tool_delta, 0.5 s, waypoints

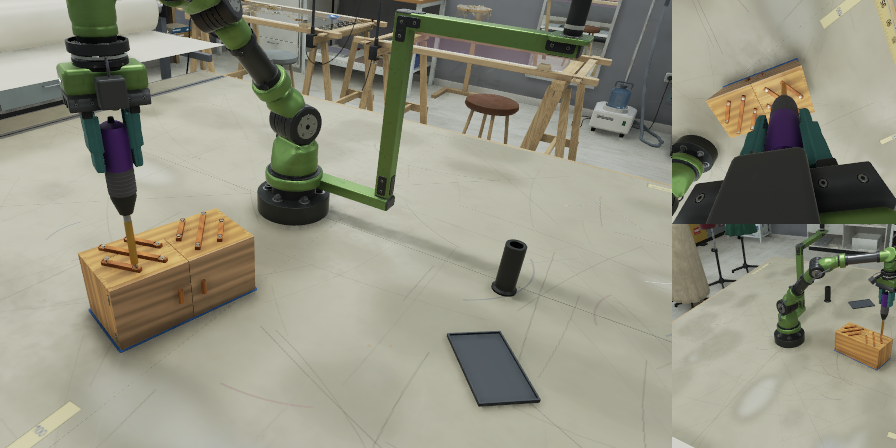R -273 286 628, 1 100 -2, -83 0 -55, 37. Camera 1348, 3 51 86, 100 -6 0

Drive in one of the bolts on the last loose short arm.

R498501502500500498490
